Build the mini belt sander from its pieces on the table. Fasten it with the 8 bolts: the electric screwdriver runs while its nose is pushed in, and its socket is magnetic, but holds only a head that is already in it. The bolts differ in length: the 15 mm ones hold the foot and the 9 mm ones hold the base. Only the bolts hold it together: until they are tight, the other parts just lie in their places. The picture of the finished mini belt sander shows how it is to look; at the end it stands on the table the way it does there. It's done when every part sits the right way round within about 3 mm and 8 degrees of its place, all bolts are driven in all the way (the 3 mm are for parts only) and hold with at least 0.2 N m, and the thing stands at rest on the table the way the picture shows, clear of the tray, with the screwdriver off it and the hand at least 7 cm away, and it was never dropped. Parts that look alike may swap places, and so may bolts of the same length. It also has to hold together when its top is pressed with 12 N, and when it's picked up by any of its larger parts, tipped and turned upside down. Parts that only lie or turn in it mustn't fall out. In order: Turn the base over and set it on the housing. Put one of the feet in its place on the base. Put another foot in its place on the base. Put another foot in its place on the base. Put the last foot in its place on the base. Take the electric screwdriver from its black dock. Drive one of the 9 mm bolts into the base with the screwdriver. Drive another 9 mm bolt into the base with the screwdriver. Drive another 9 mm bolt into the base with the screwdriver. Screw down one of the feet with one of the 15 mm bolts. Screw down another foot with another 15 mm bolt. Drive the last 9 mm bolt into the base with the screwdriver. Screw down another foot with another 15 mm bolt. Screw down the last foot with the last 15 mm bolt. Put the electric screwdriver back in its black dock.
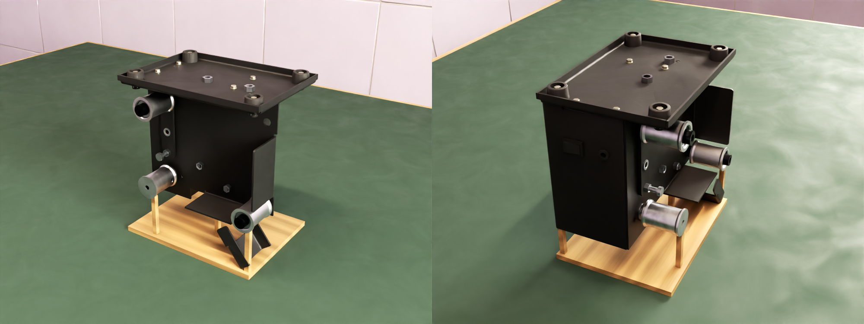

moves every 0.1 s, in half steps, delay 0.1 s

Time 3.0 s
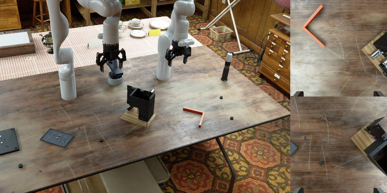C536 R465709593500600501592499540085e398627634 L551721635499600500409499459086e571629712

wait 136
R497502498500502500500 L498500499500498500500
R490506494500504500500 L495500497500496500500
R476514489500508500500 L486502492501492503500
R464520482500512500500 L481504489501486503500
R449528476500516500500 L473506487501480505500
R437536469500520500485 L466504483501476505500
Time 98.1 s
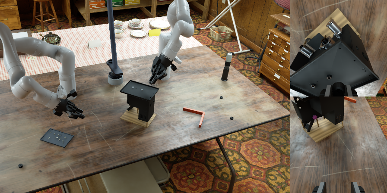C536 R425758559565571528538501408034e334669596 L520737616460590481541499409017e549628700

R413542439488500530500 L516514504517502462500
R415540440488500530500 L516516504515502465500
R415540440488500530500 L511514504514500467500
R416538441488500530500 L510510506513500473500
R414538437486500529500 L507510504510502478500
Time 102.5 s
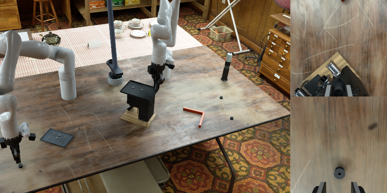C536 R361787513501600500537499407034e348672583 L525747618500600499541499409017e539632687

hold
hold
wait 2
L500500500500500500515
L500500500500500500513
hold
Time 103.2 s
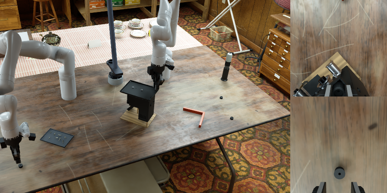C536 R361787513501600500537499407034e348672583 L525748618500600499541499409017e539632687

hold
hold
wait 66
R500504500 L500498500
R500508500 L500494500
R502516501 L504488500
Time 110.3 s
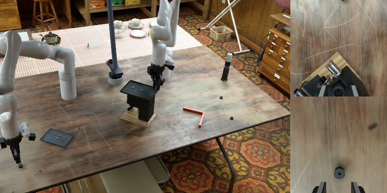C536 R361787513501600500537499407034e348672583 L525747618500600499541499409030e539632687

R503524502 L510482503
R503530502 L523478508
R503532502 L536474514
R503524499 L553472521
R503518499 L567474524500500500504
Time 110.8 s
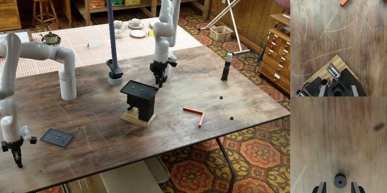C536 R362794513501600500537499407034e348675581 L530742620500600499541499409030e542630693

R500512500 L582478530
R500510500 L595480536
L602482540
L605484539
L599486536
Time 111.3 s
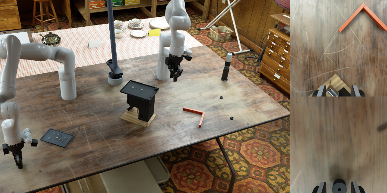C536 R362796513501600500537499407034e348676581 L553736629500600499541499409034e548627703

L591486534
L575488529
L560490525
L543494518
L530494512
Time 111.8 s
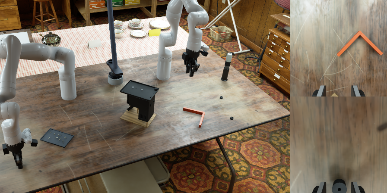C536 R362796513501600500537499407034e348676581 L573733637500600499541499409034e550626708

L515496506
hold
hold
hold
hold
hold
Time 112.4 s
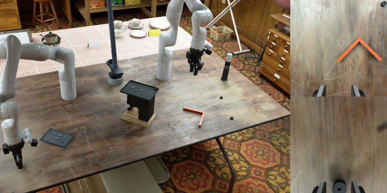C536 R362796513501600500537499407034e348676581 L576733638500600499541499409034e551626708

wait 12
R500500500500500500466
hold
hold
hold
hold
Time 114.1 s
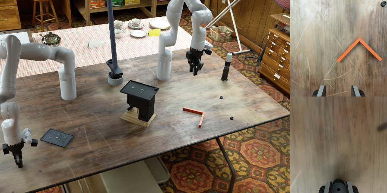C536 R362796513501600500537499407019e348676581 L576733638500600499541499409034e551626708

R500498500 L498500499499500502500
R500492500 L493500496497500505500
R503484502 L485498494496500511500
R509476508502500497500 L479496493494500515500
R522472517504500493500 L470496488491500520500
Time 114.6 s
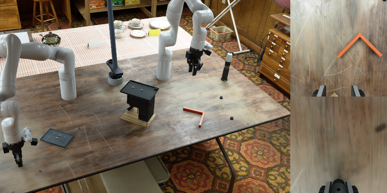C536 R363793514502600500537499407019e348675582 L574732637493600496541499409034e551626709

R534468526504500489500 L460496486487500527500
R552462534506498485500 L452494484486500533500
R562460545509500480500e483484522 L450492483485500535500
R572458552511500476500 L448494482484500537500
R577462555512500475500 L448494482484500537500
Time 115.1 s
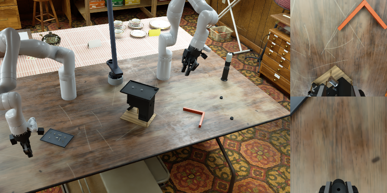C536 R376783524516599506537500407019e345669587 L562731633467593484541499409034e554626710

R585462560514498471500 L450494483484500537500
R587460561514498471500 L450494483483500538500e519506483
R587456561512500470500 L450494483483500538500
R588456559512500470500 L448492482483500538500
R585456560514500471500 L445494483483500538500
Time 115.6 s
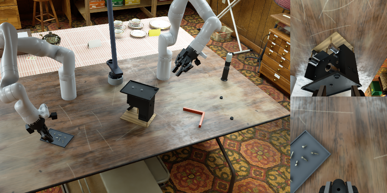C536 R399773539539590516537500407019e341667593 L548730628439574472541499409034e559628706

R587458561514498471500 L448496482483498538500
R586460563512500470500 L448496482485500538500
R583460564512500470500 L446494481484500537500
R583460564512500470500 L448496482483500538500
R588458564512500470500e475520504 L450496483483500538500
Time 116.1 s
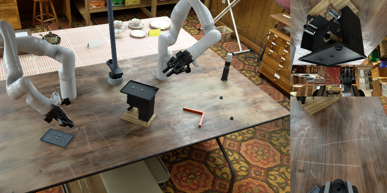C536 R421762556560576526538501408019e337667596 L534728623419546463541499409034e570632697

R588460564514500471500 L453496482484498537500
R588462564514500471500 L449496485484500537500
R584460562512500470500 L452498484485500535500
R584458562512500470500 L452498484486500533500
R584456562511500472500 L454496483489498528500
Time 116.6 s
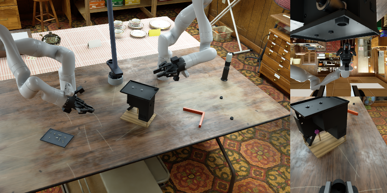C536 R444751572576555534539502408019e332673595 L522728618410514459542499409034e584644682

R586458563511500472500 L458498485492500523500
R587458561512500470500 L466498487494500515500
R587458561512500470500 L475500491497500510500
R588458559512502470500 L482500495497500505500
R589460562512502470500 L487502495
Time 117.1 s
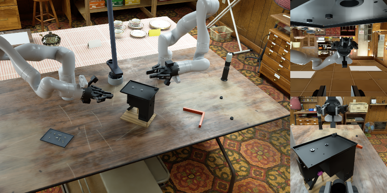C536 R467740589587531539540502409019e331686587 L514727615409500458542500409034e588651673

R587460561511502472500
R584460559511500472500 L498500499
R578462553509502475500
R574468549510502478500
R566476542508502482500
